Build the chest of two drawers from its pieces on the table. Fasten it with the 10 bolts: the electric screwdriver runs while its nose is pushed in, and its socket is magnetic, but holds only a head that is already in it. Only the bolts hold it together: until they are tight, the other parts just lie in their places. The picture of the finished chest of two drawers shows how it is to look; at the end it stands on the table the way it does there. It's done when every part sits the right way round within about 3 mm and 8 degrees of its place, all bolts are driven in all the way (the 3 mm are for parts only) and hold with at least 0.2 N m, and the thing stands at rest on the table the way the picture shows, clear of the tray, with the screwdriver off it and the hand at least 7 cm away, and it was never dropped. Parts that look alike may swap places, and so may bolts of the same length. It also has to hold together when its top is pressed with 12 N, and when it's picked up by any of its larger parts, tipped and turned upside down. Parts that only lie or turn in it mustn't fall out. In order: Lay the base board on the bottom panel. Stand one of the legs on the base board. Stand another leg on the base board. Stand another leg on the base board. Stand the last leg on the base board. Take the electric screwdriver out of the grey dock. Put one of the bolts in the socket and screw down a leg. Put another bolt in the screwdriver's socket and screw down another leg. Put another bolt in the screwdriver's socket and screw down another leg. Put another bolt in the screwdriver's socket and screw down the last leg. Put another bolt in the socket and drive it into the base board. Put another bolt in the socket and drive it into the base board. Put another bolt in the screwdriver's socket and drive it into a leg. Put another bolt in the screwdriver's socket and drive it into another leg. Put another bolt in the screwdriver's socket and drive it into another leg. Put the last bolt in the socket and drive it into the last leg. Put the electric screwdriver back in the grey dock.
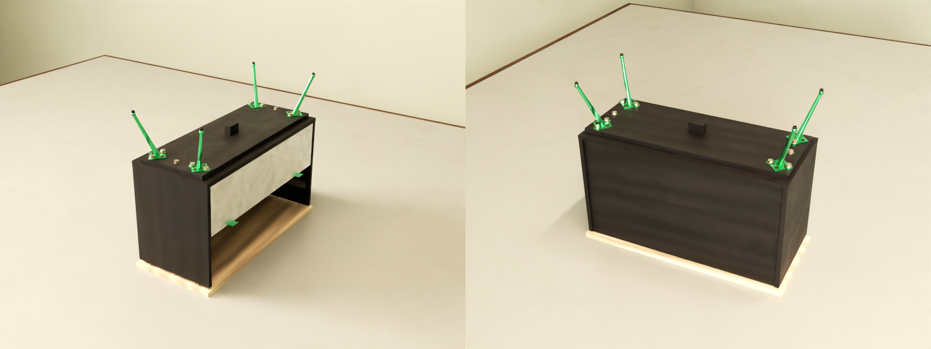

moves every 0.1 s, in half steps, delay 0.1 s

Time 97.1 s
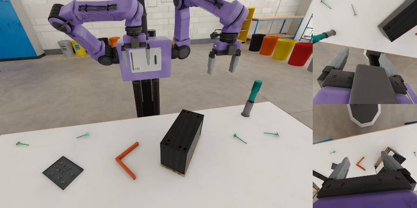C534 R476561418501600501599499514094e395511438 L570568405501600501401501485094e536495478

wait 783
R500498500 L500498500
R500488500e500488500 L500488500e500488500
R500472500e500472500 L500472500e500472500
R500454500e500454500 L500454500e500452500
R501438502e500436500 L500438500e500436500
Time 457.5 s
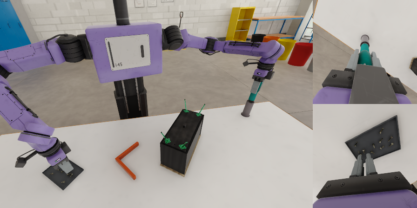C534 R403641336505600506428500570009e343545379 L634607425500600501421501438037e583557491

R499528498
R500526500500502500500
R501522502500502500500
R501516502
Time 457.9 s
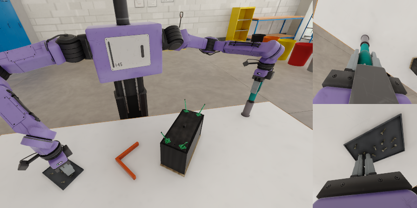C534 R403645336505600506429500571009e344546378 L634607425500600501421501438037e583557491

hold
hold
hold
R500504500500500500491
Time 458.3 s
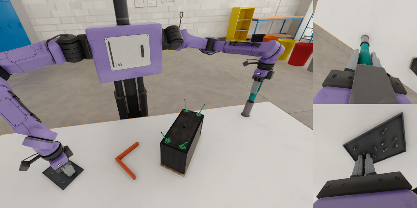C534 R403646336505600506430500571009e345546377 L634607425500600500421501438037e583557491

hold
hold
hold
hold
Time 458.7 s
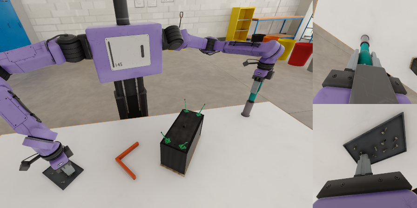C534 R403646336506600505430500571000e345546377 L634607425500600501421501438037e583557491

hold
hold
hold
hold
hold
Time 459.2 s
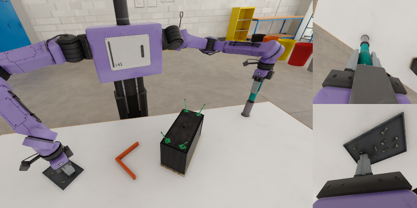C534 R404646336506600505430500571000e345546377 L634607425500600501421501438037e583557491

hold
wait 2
R498504501501500502514
R498504501501500502512
hold
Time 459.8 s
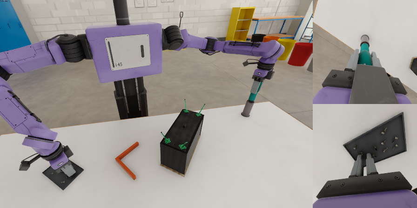C534 R403646336505600505430500571014e345546377 L634607425500600500421501438037e583557491

hold
R500498500
R499486503
R499472503500500500510
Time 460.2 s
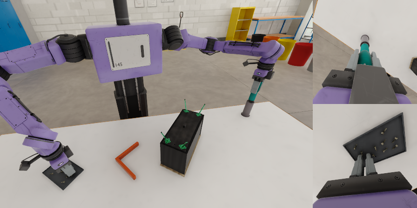C534 R403646336505600505430500571012e345546377 L634607425500600501421501438037e583557491

R498464501
R498466501500500500500
hold
R500490500
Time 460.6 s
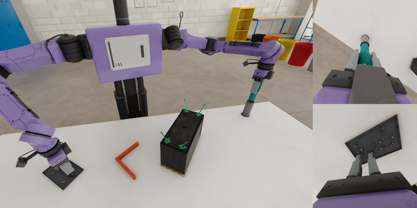C534 R403641336505600505430500571022e343545379 L634607425500600501421501438037e583557491

hold
hold
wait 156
R499496498502502499500
R502480493505508496500
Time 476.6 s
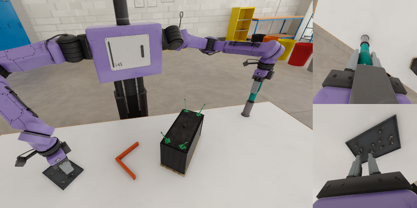C534 R403641336505600506430500571022e343545379 L634607425500600501421501438037e583557491

R502472487505514492500
R502488487505514492500
R500512489504512494500
R500522494
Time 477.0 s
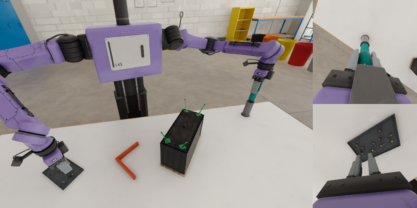C534 R403638335508599507434500575022e343544380 L634607425500600501421501438037e583557491

R501516497
hold
hold
hold
